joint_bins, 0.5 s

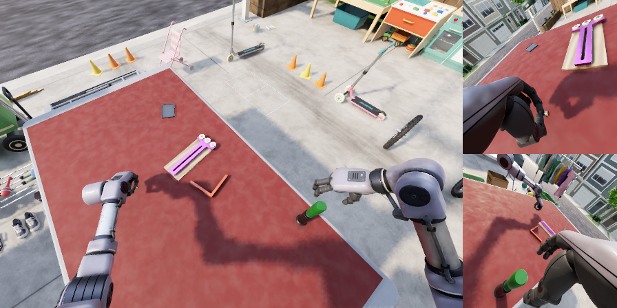R joints 11 45 121 79 -92 -35, 433 -314 1047, 0 1 -100, 37 93 0, 72, tips 15 3 124, 24 90 125, 5 90 125, -11 40 66, -27 38 59. L joints 20 20 63 27 -49 -7, 569 444 796, -1 -5 -100, -100 -6 2, 0, tips 15 -39 108, 21 -51 110, 5 -44 67, -12 -42 59, -27 -39 54. Torso joints 528. Base. Head 0 58. Camera 229 0 1627, 53 0 -85, 0 -100 0

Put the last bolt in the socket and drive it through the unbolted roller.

128 128 128 128 128 128 193 128 128 128 128 128 128 128 128 128 128 128 128 128 128 128 136 106 150 130 93 136 0 128 129 129 129 127 128 128 127 126 128 127 126 128 127 127 128 128 128 128 128 128
